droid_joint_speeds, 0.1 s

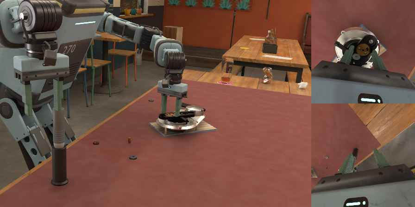R joints 107 78 -66 61 80 -105 12, 426 -695 263, 0 1 -100, -51 -86 -1, 60. L joints 103 -3 -91 56 80 -83 -48, 563 -41 84, 0 0 -100, -95 30 0, 53. Torso joints 426. Base. Camera 907 -1389 532, -28 92 -29, 95 31 6

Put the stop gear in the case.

[0.00, 0.00, 0.00, 0.00, 0.00, 0.00, 0.00, 0.45, 0.00, 0.00, 0.00, 0.00, 0.00, 0.00, 0.00, 0.49, 0.000, 0.000, 0.000, 0.00]
